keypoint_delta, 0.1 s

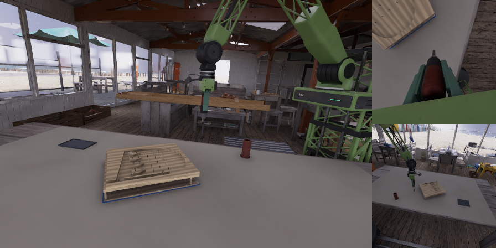R 90 154 815, 0 100 0, -9 0 100, 32. Base. Camera 379, 1 26 96, 100 -5 0

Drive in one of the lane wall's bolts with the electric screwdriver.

R482502474495501533505501468
